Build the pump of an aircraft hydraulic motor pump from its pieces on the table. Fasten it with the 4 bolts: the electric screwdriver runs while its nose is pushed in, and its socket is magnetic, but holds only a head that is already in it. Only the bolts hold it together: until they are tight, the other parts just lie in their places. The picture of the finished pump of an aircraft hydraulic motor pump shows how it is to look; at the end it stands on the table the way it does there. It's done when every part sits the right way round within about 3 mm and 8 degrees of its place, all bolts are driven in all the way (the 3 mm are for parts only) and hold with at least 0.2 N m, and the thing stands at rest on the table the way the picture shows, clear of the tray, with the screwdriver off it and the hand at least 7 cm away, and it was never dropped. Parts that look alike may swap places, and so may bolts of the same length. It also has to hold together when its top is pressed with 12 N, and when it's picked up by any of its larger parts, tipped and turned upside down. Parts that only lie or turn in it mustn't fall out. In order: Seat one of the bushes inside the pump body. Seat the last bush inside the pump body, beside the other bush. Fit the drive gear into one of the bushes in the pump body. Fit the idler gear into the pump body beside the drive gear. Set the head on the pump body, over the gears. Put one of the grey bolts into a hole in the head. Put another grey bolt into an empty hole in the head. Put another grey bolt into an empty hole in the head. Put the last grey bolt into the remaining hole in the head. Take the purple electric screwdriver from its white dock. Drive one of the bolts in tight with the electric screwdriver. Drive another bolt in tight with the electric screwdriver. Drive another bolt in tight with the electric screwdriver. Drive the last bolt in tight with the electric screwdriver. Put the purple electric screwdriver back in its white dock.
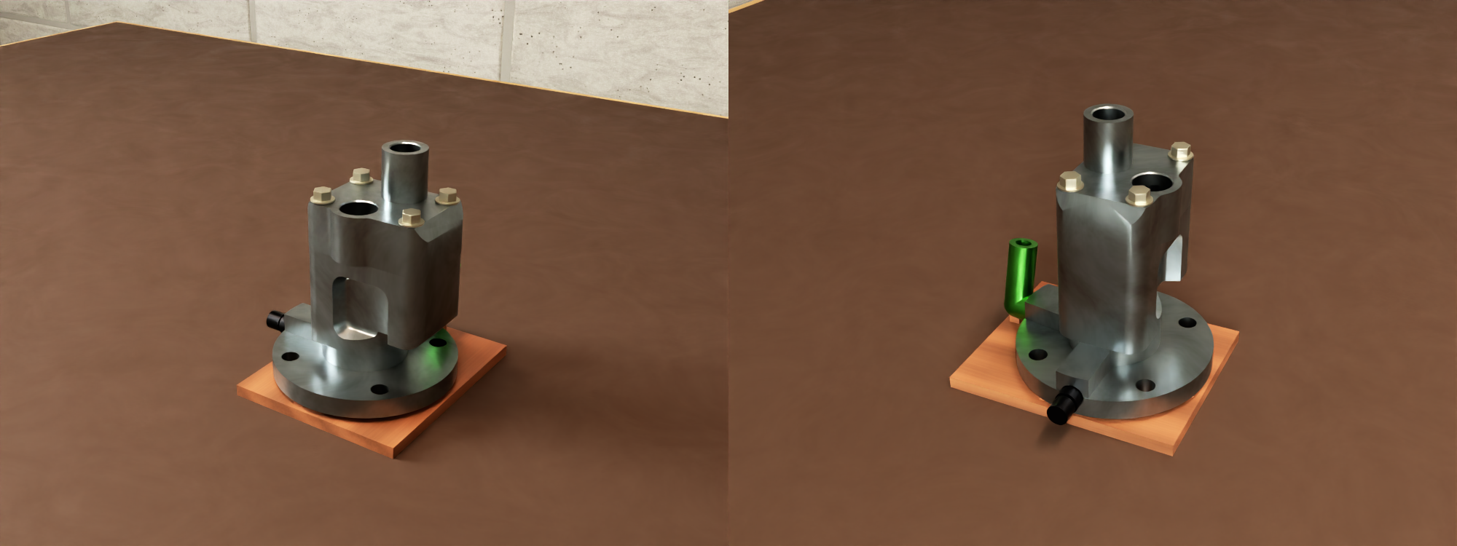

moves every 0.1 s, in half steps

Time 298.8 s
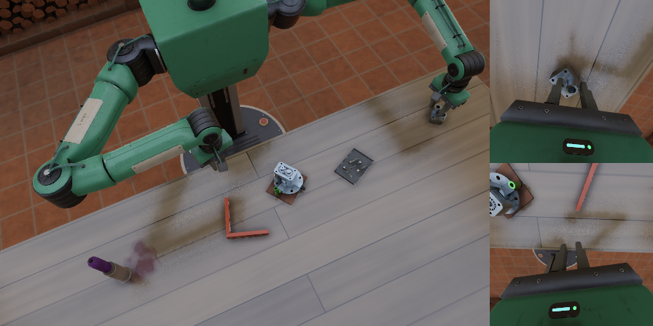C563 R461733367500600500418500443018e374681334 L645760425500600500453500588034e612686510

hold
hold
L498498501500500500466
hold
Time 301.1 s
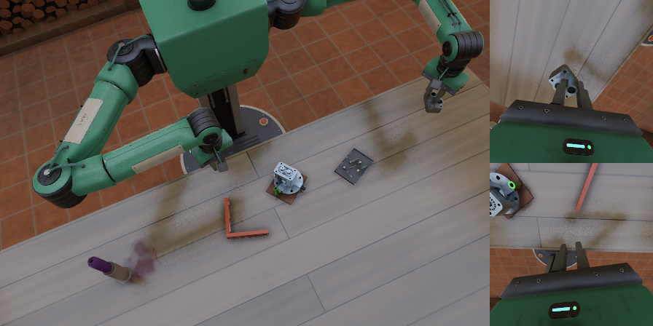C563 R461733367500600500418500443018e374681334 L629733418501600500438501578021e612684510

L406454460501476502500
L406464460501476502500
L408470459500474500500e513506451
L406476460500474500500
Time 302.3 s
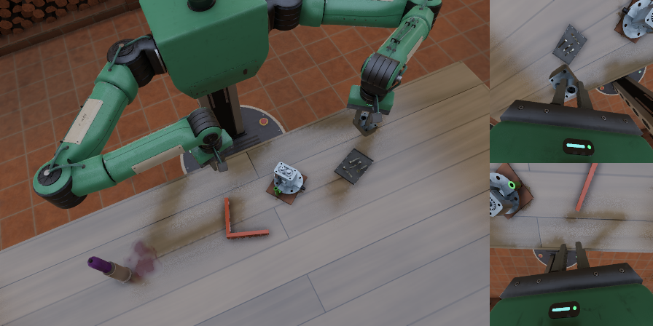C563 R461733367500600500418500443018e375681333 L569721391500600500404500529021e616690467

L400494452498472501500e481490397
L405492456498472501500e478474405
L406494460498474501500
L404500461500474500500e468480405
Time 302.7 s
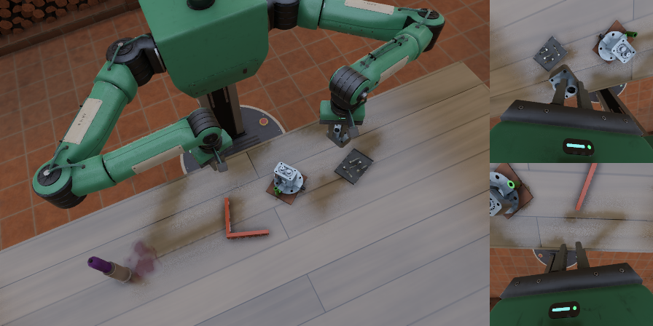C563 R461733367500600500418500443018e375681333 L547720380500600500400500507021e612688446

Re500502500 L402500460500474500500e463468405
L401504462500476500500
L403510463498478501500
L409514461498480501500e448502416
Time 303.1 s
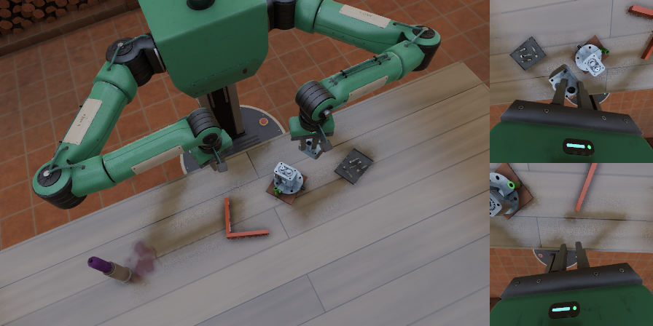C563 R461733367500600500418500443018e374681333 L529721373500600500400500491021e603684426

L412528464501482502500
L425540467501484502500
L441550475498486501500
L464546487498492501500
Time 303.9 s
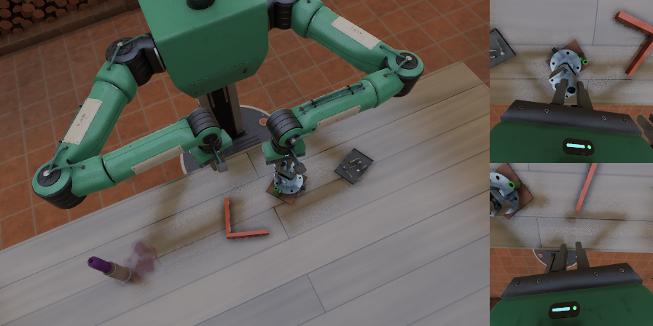C563 R461733367500600500418500443018e374681333 L510736365499600500403499478021e590690410

L501500502
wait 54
L499498503
L499500503
L499502503
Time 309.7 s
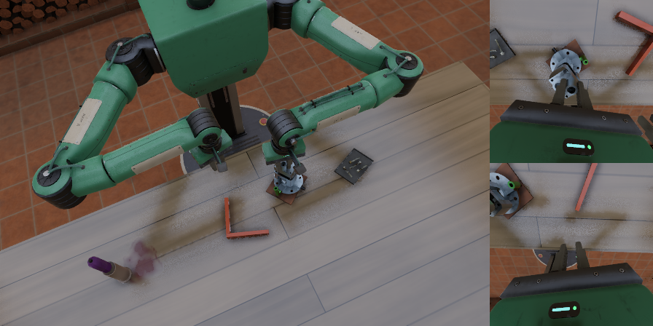C563 R461733367500600500418500443018e374681333 L510736365499600500403500478021e590691410

L499502503500502500500
L497502503
L497502503
L499502503
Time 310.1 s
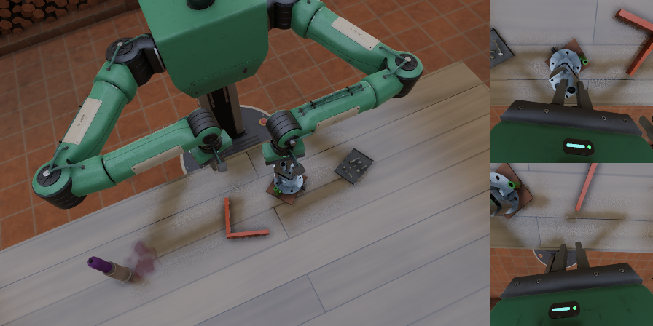C563 R461733367500600500418500443018e374681333 L510737365499600500402500478021e590691410

L500500500
L500500500
L501500502
L500500504
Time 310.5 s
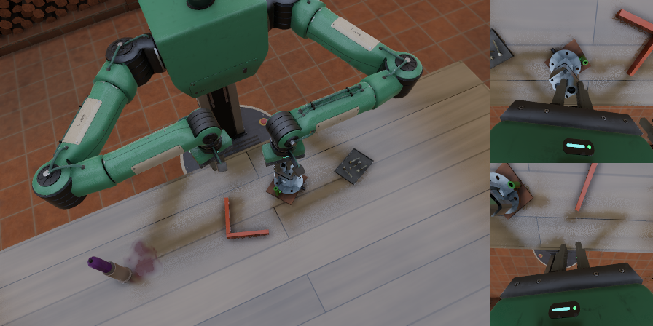C563 R461733367500600500418500443018e374681333 L510738364499600501402500478021e590692410

L499498507
L498498505
L497498503
L496500502500500500500
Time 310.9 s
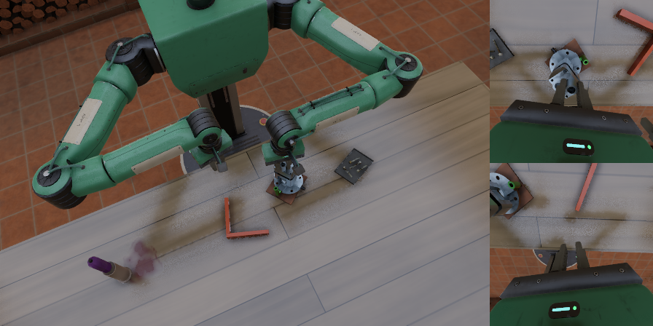C563 R461733367500600500418500443018e374681333 L510738365500600500402500479021e590692410

hold
L498502501
L498506501
L499508503
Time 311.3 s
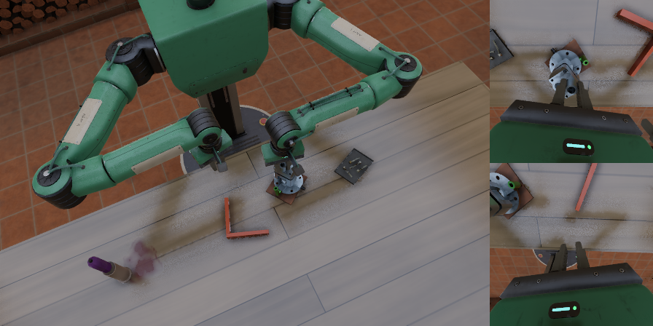C563 R461733367500600500418500443018e374681333 L510739365500600500402500479021e590692410

L497506503
L497504503
L497504503
hold
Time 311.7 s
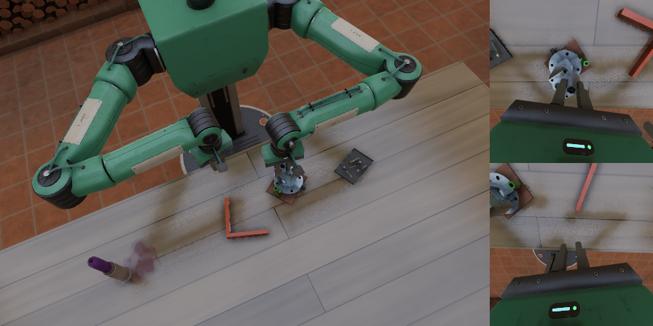C563 R461733367500600500418500443018e374681333 L510740365500600500402500479021e590693410

L496502502501500502514
L496502502501500502508
hold
R501498502
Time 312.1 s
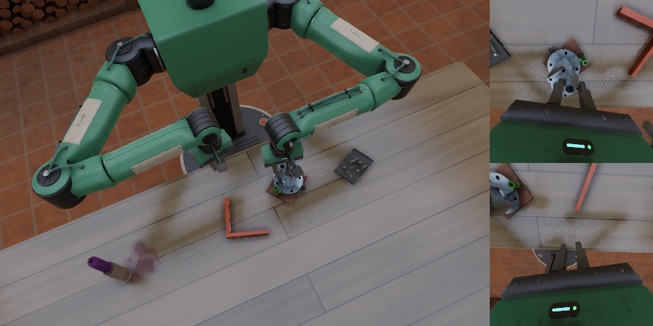C563 R461733367500600500418500443018e374681333 L509740365499600500402499479029e590693410

L501504502
hold
hold
hold
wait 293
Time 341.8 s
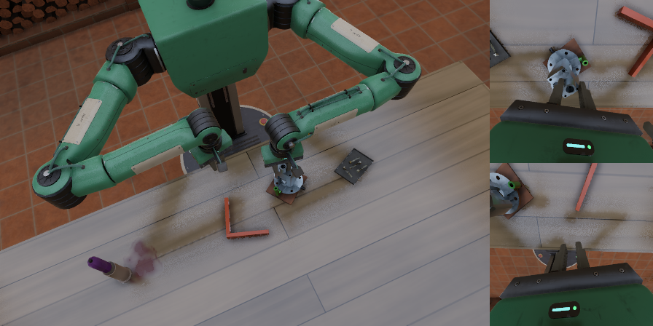C563 R461733367500600500418500443018e375680333 L509741365500600500402500479029e590693410

L500494500500500500507
L500482500
L503466503500502500500
L522450506501508497500
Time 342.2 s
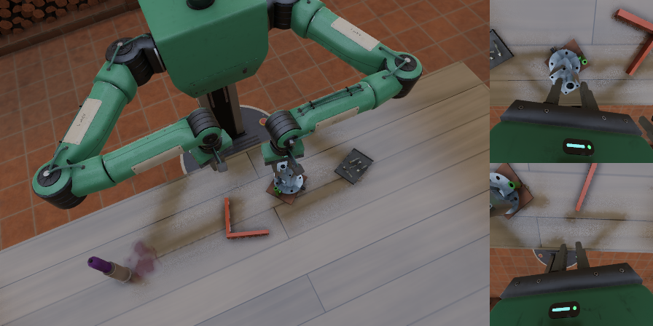C563 R461733367500600500418500443018e375680333 L509737365499600500402500479036e590692410

L550444509503516497473
L580458513506526493500
L603482521509536490500e546474556
L613498523512544488500e546460561
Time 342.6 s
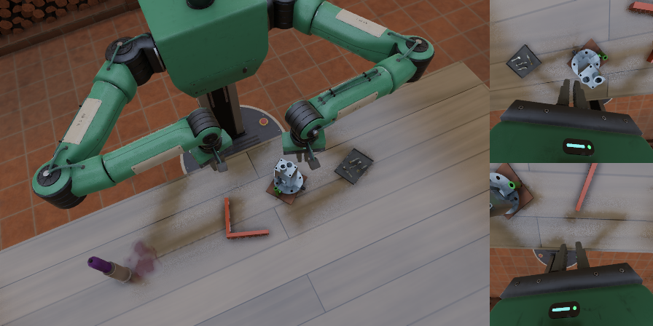C563 R461733367500600500418500443018e375680333 L528729368506600505400506502008e597686418

L614506520514548487500
L612510517517552488500e534476553
L609514516519552489500e527468547
Re500508500 L609520514519552489500
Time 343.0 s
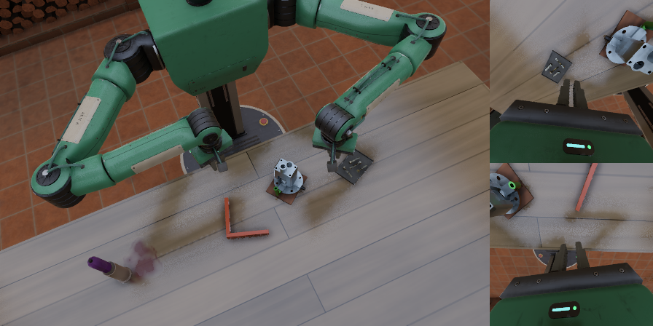C563 R461733367500600500418500443018e375679333 L552732371517598513409511539008e605678431

L601532513522552490500
L594548510523552492500
L583560510521548493500e507514517
L566576511521542493500
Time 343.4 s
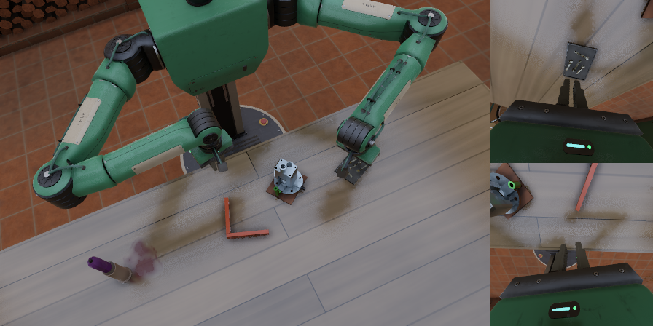C563 R461733367500600500418500443018e375681333 L571743373528594520429506570008e608680437

L546582511517536495500
L523574508514526496500
L509556507508516499500
L502534504504508498500
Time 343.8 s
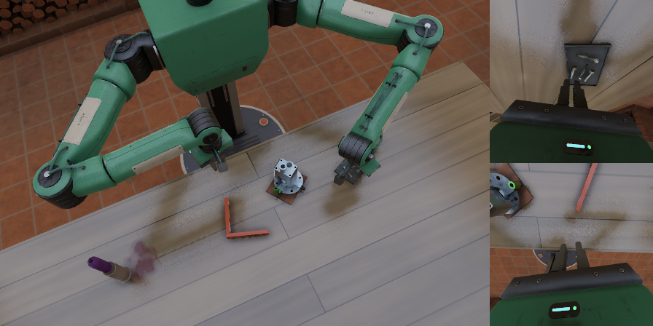C563 R461733367500600500418500443018e375681333 L576758374533591524442500581008e608686437

L498516501
L497506499
L498504501
L498502501
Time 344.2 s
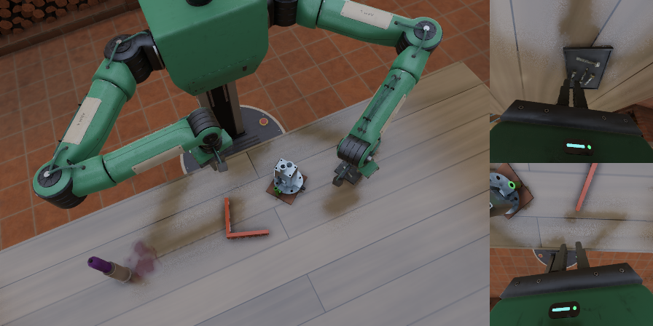C563 R461733367500600500418500443018e375681333 L576760374534591524442500582008e608687436

hold
hold
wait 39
L499502503
L497512503500502500500
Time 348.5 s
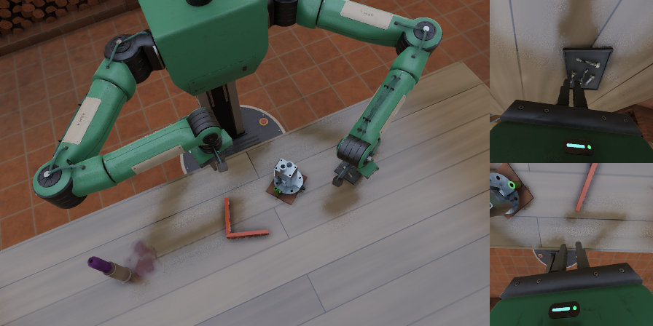C563 R461733367500600500418500443018e375681333 L576760374534591524442500582008e608687436

L496520502
L498516501
L499510503
L499506503
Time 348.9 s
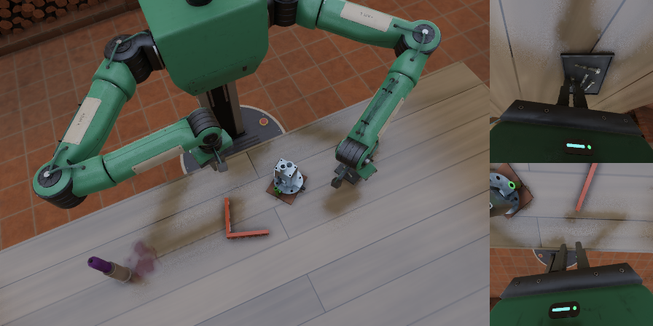C563 R461733367500600500418500443018e375681333 L575764374534591523443500582008e607689436

L499504503
hold
L500502500500500500492
hold
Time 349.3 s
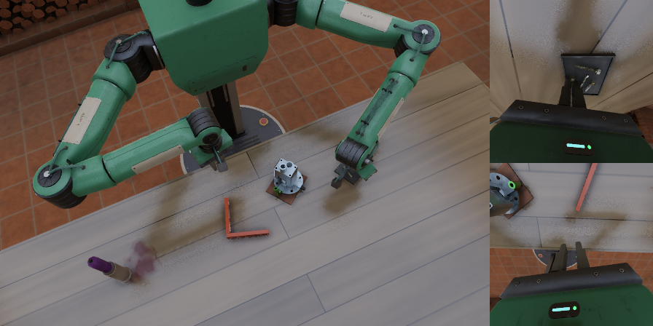C563 R461733367500600500418500443018e375681333 L576764374534591523443500582004e607689436

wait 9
L497496503
L497480503501502502500
L494456502500502509500
L488432503497504523500
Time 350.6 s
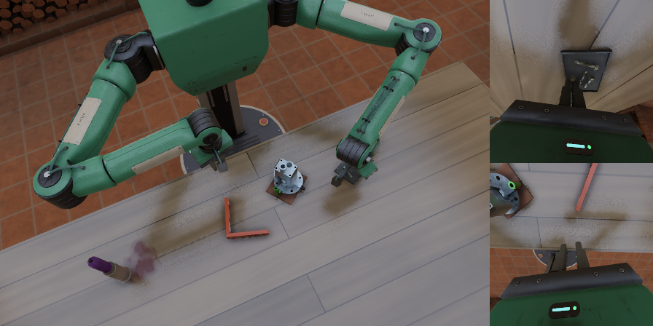C563 R461733367500600500418500443018e375681333 L575760374532592523444499583004e608688437

L473420503493508540500
L451418504490512552500
L430424500489512559500e516486541
R498500501 L415432495485514561500
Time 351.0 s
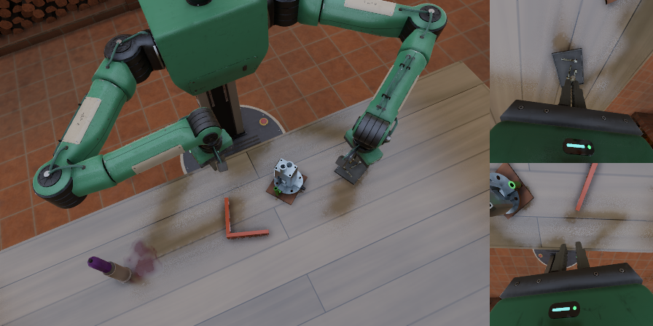C563 R461733367500600500418500443018e375681333 L566743375500599516453486587004e612684447

L405444493481514563500
L401458497480514563500
L400466500477512562500
L395474500474512561500
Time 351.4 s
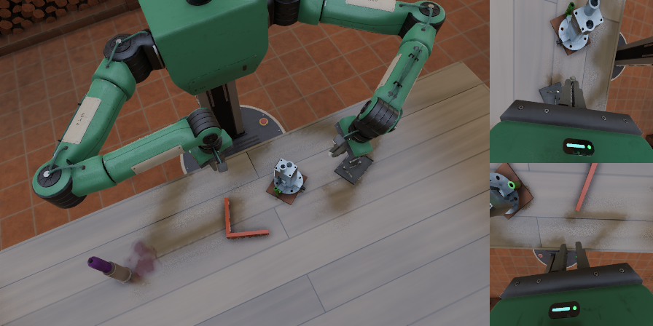C563 R461733367500600500418500443018e374681333 L548734373463593505468482593004e614688453

L391478499472510560500e501542522
L383482501469508559500
L383486501469506555500
L393496501474504546500
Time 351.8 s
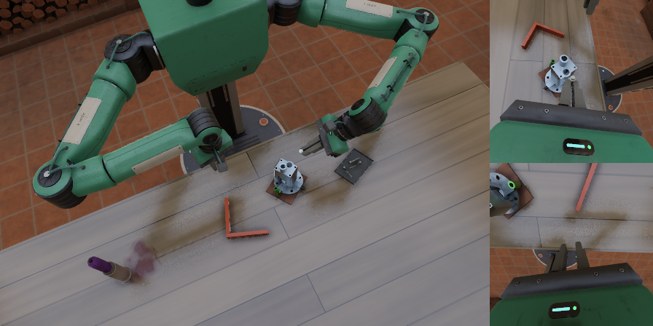C563 R461733367500600500418500443018e374681333 L522730373425565491482493598004e613698457

L416508502480502535500
L445520504487502521500e489538496
L473524503
L490518502499500503500
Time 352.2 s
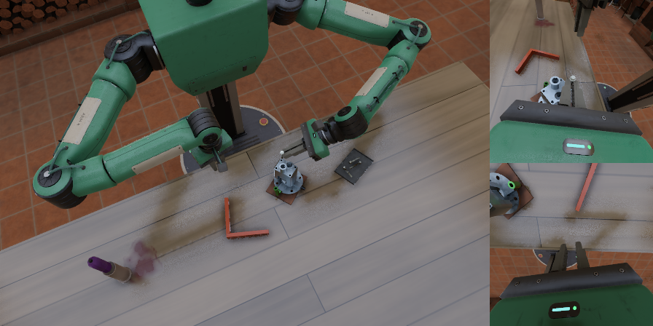C563 R461733367500600500418500443018e375681333 L510732373415551486484500599004e611706456

L496510502
hold
hold
hold
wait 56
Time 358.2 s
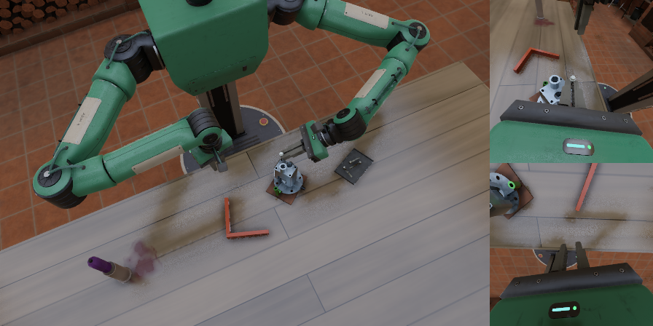C563 R461733367500600500418500443018e375681333 L510734373415550486484500599004e611707456

L499500503498500501500
L501500502
L500502500
hold
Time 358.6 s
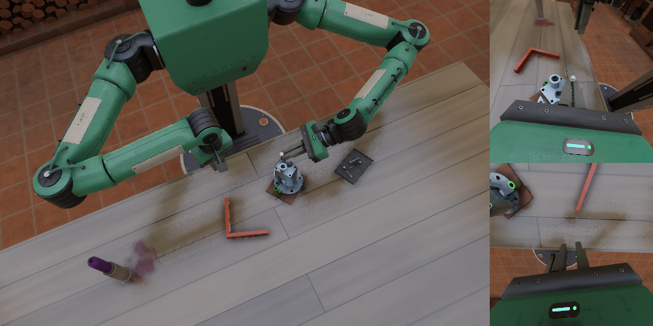C563 R461733367500600500418500443018e374681333 L510735373414550486484500599004e611707457

L498502501
hold
L501500502
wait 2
L501500502
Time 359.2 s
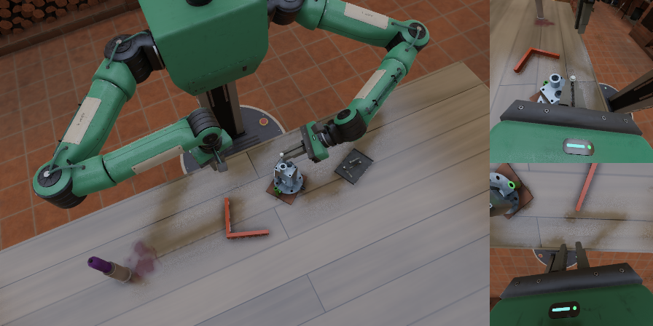C563 R461733367500600500418500443018e374681333 L510735373414550486484500599004e611707457

hold
L499500503
L496502502
hold
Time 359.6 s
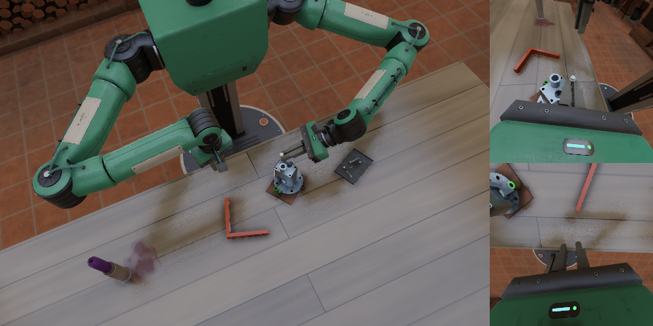C563 R461733367500600500418500443018e374681333 L510736373414550486484500599004e611708457

hold
hold
L500496500
hold
L500500500
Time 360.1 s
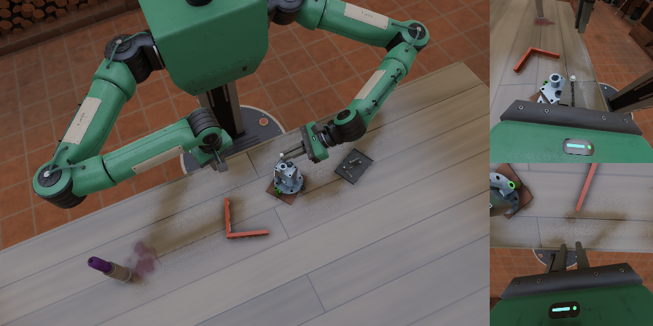C563 R461733367500600500418500443018e375681333 L510736373414550486484500599004e611708457

L499502503
L499504503
L499504503
L499506503
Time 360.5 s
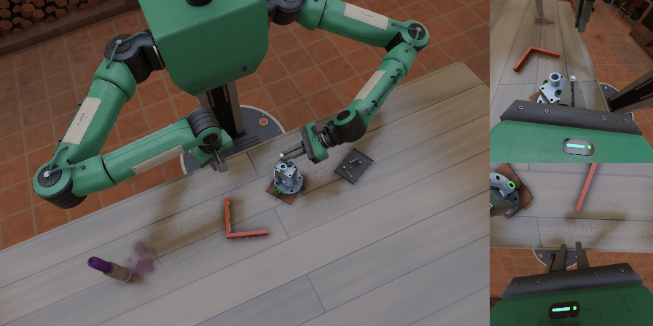C563 R461733367500600500418500443018e374681333 L510737373414550486484500599004e611708457

L499506503500500500514
L499504503500500500511
hold
hold
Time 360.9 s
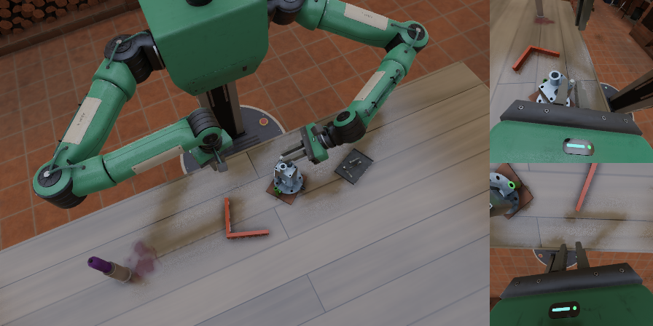C563 R461733367500600500418500443018e375681333 L510738373414550486484500599015e611709457

hold
hold
hold
hold
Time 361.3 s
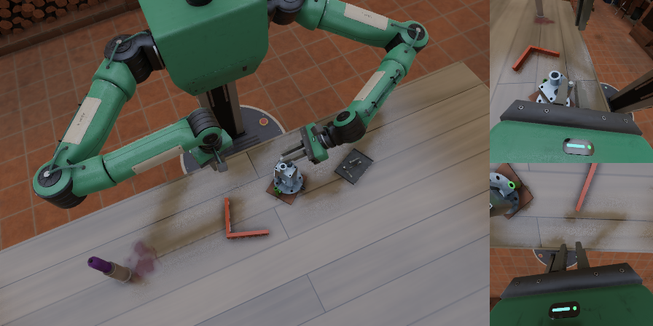C563 R461733367500600500418500443018e375681333 L510738373414550486484500599015e611709457

hold
hold
hold
hold
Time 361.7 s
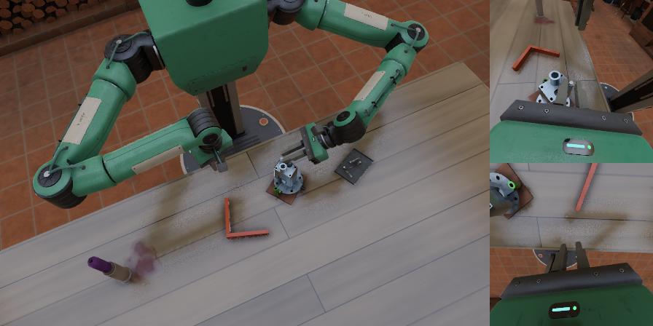C563 R461733367500600500418500443018e375681333 L510738373414550486484500599015e611709457

hold
hold
hold
hold
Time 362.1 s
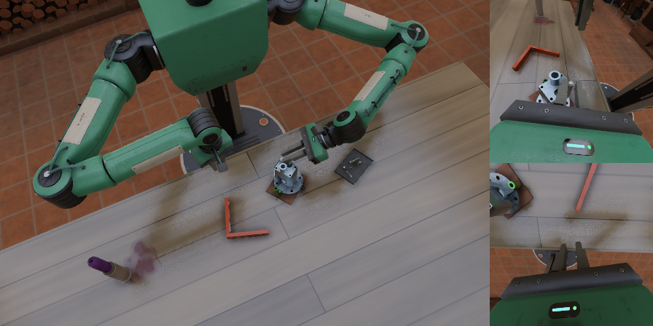C563 R461733367500600500418500443018e374681333 L510738373414550486484500599015e611709457

hold
hold
hold
hold
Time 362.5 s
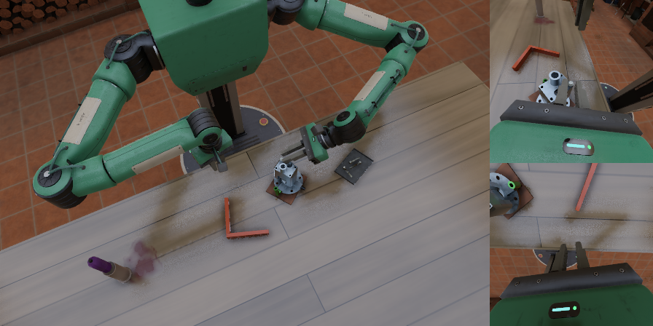C563 R461733367500600500418500443018e374681333 L510738373414550486484500599015e611709457

hold
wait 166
L498488501
L498472501
L519462503507500491500
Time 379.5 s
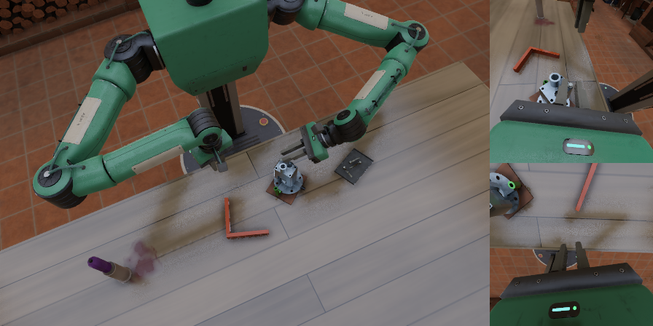C563 R461733367500600500418500443018e375681333 L510735373414550486484500599015e611708457

L550464509515500474495e513444494
L575478513521500458500
L590498517528500449500
L593512518530498443500
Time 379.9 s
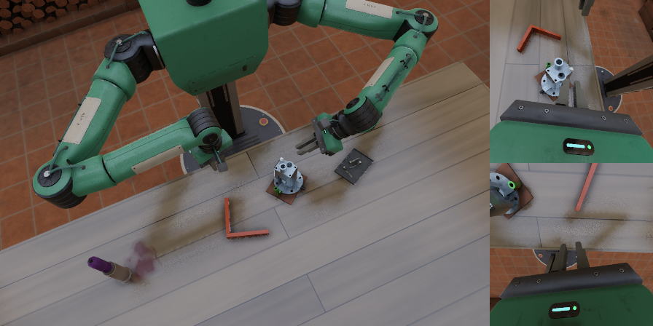C563 R461733367500600500418500443018e375681333 L524731376431572495482490598009e613696456

L592514517530496439500e500444470
L587516515528496438500
L584518514525496437500
L584522514524494435500
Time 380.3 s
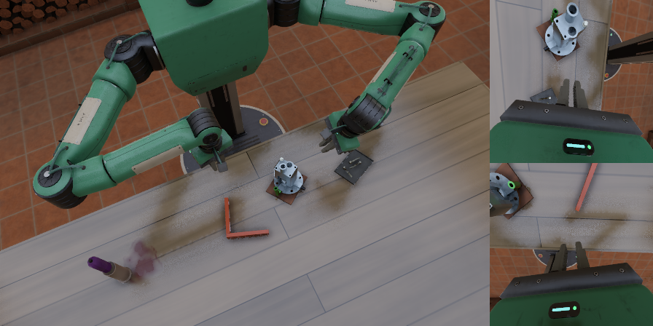C563 R461733367500600500418500443018e375681333 L541734378462592508474481595009e613686451

L584524514521494434500
L582530512519494433500e485474454
L575536513517494434500
L567550513515494435500e477478442
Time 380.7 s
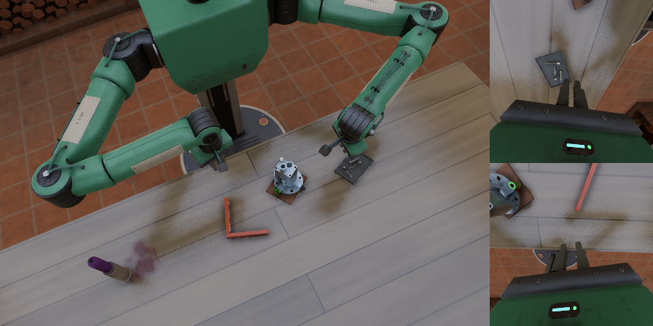C563 R461733367500600500418500443018e375679333 L560740381512597523459484590009e610680442

L559566509513494433500e468468427
Re500508500 L545568504509496440500e458460418
L531566506506498449500e455474421
L516552506505498465500
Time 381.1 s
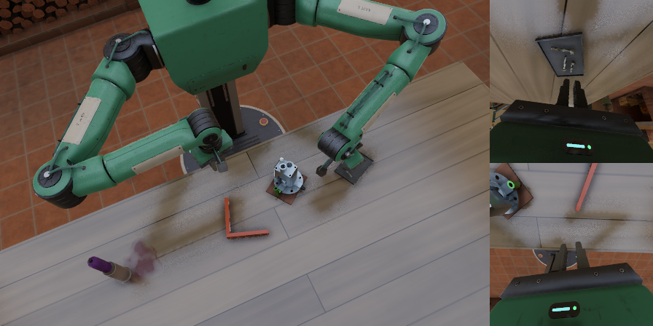C563 R461734367500600500418500443018e374682333 L571755383549581531451496587009e603674427

L505528502501500482500
L499516503499500494500
L498510505
hold
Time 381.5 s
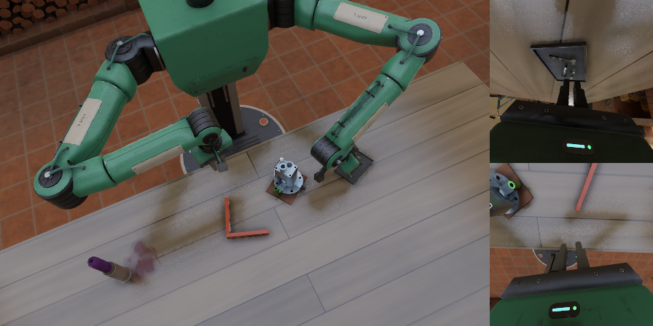C563 R461733367500600500418500443018e375682333 L571760383556577532451500587009e601676423

L498500501
hold
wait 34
L499504503
L499514503
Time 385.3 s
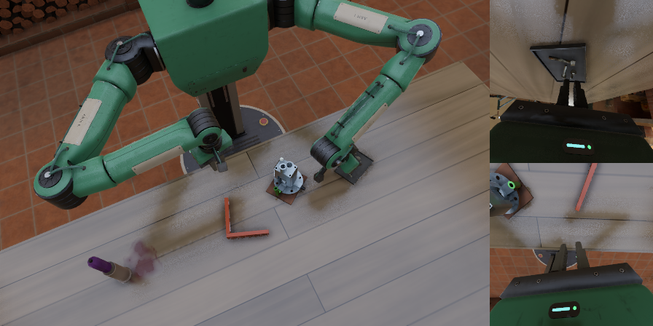C563 R461733367500600500418500443018e375682333 L571760383555577532451500587009e601676423

L499516503500498500500
L499512503
L498506501
L498504501
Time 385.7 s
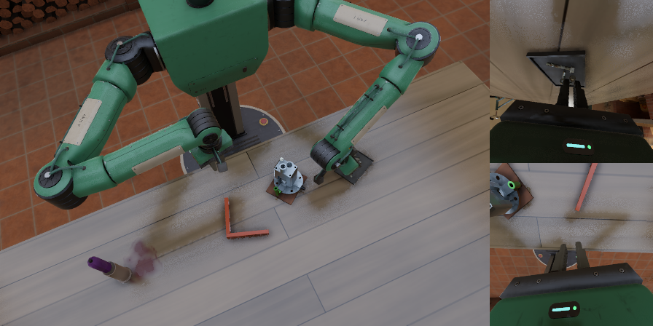C563 R461733367500600500418500443018e375682333 L571763383555577532450500587009e600678423

L500502500
hold
hold
L499498503500500500491
